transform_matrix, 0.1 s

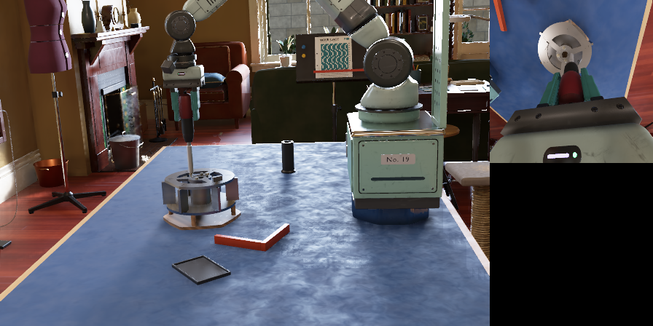R 503 19 270, 0 0 -100, 100 0 0, 37. Camera 162 1527 528, 13 -96 -25, -99 -12 -5
matrix: 0.001 1.000 -0.002 0.503 1.000 -0.001 -0.002 0.019 -0.002 -0.002 -1.000 0.270; gripper: 0.037

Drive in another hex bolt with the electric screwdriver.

matrix: 0.002 1.000 -0.002 0.503 1.000 -0.002 -0.003 0.018 -0.003 -0.002 -1.000 0.267; gripper: 0.000
